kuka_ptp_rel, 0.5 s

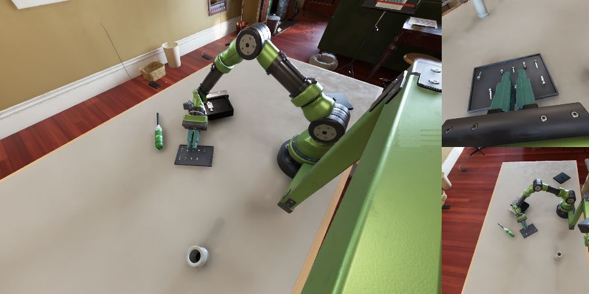R joints -4 56 5 89 24 95 5, 361 231 31, -49 75 -44, 84 54 0, 11. Camera 28 444 537, 38 -45 -81, -76 -65 0

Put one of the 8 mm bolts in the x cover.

PTP_REL {A1 0.02, A2 1.06, A3 0.07, A4 -0.39, A5 -0.34, A6 -0.26, A7 -0.59}
